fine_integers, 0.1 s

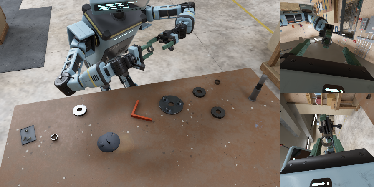R 491 -90 412, 0 100 -1, 26 -1 -97, 37. L 490 -38 411, 0 -100 0, 96 0 27, 110. Base. Camera 1146 -776 1078, -50 47 -73, 69 72 -1
49086,-9045,41161,-15757,-2064,-2063,3736,49026,-3817,41103,13217,10107,-10062,11000,0,0,0

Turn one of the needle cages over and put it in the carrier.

49181,-8953,41307,-15630,-2022,-2071,2529,49020,-3829,41091,13216,10110,-10066,11000,0,-1,0
